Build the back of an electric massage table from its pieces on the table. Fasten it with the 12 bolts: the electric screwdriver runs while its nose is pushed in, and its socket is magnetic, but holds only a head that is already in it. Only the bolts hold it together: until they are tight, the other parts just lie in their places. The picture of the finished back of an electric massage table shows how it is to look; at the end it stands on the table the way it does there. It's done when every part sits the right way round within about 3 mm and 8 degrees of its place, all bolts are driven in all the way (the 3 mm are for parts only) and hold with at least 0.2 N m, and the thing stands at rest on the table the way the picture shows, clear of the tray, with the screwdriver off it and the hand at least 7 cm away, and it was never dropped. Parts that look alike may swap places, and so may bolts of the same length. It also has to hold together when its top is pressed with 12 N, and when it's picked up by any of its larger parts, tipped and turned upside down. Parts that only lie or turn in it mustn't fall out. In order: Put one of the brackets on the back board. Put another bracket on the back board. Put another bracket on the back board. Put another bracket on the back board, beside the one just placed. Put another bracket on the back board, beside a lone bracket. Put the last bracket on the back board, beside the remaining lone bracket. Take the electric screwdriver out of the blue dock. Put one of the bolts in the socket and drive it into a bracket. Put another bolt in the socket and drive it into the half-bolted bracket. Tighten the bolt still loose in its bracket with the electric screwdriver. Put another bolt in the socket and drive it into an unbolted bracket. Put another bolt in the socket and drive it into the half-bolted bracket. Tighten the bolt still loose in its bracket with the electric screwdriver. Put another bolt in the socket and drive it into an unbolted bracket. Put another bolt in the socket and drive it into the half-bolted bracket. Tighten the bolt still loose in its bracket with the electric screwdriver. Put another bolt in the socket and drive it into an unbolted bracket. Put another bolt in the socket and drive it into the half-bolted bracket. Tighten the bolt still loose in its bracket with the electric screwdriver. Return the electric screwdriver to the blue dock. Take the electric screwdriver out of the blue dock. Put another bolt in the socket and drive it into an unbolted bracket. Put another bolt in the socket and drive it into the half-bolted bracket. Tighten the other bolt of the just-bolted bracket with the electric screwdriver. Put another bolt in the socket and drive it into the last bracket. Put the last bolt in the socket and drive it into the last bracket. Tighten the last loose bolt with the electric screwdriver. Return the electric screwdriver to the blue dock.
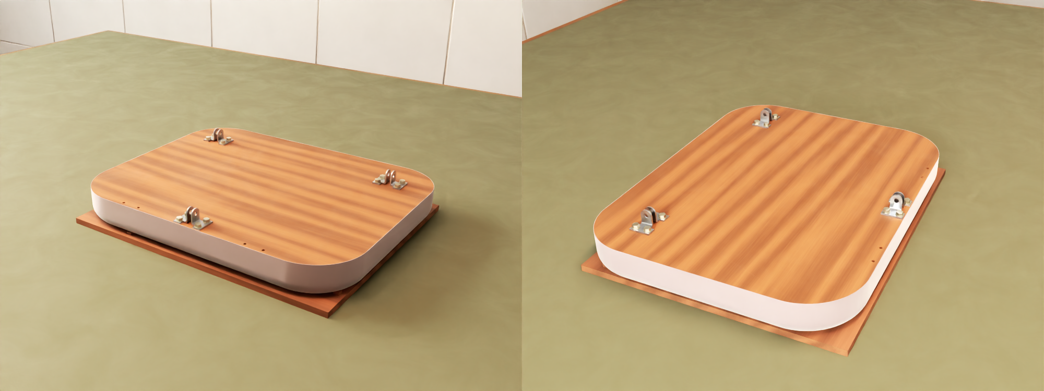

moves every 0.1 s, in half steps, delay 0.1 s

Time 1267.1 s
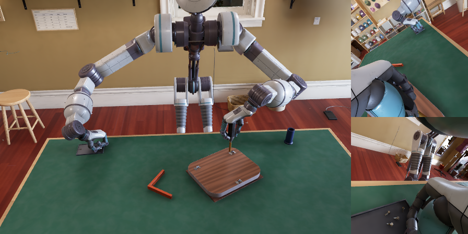C532 R388759580505600508572491568000t524549632i528565634m509554584e370682660 L567720553500600499598501518021t524462653i534422654m508420654e667695633

Rm500501498
hold
Rt500503499i500497499m500501498e519540509 Le492510500
Rm500501498
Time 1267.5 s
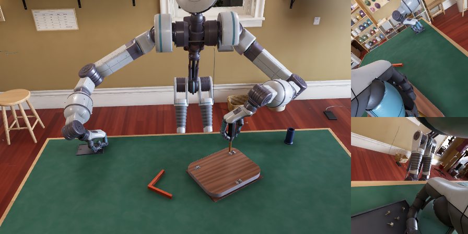C532 R388759580505600508572491569000t524550632i528565635m509555582e371684660 L567720553500600499598501518021t524462653i534422654m508420654e667696633

Rm500501497
Rt501503499
Rt501504499i501497499
hold
hold
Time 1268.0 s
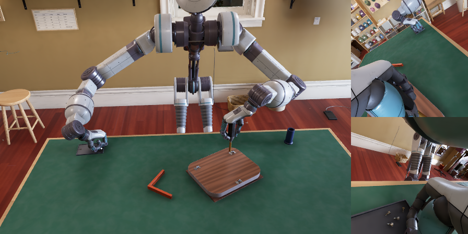C532 R388759580505600508572491568000t524550633i528564634m509556579e372687661 L567720553500600499598500518021t524462653i534422654m508420654e666697633

Ri500497499
hold
Rt500504498m500500499
hold
hold
hold
hold
Rm500500501
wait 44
Rt501504498
Rt501500499i500502500m500499504
Rt500495500i499508501m500498509
Rt500492501i498511501m500500508
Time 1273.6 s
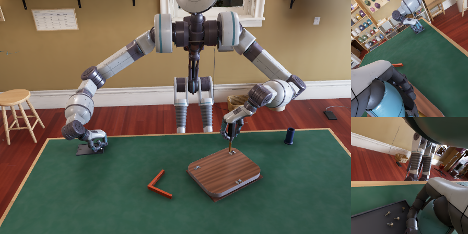C532 R388759580505600508572491568000t524550632i528565634m509555582e372687661 L567720553500600499598500518021t524462653i534422654m508420654e666697633

Rt500491501m500500508
Rt500492501i499505500m499500506
Rt500494501i500503500m499500503
Ri500503501m500500502
